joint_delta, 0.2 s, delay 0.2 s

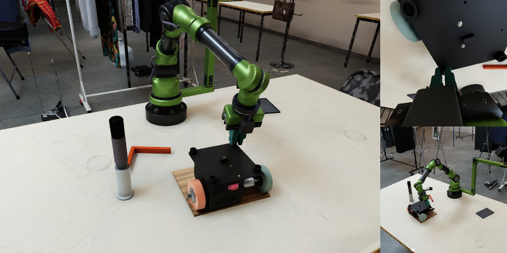R joints 18 42 29 78 -41 99 -4, 435 26 121, -31 11 -94, -28 -96 -2, 11. Camera 999 -427 557, -77 42 -49, 47 88 2

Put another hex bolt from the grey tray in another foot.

R494484505492493529475500
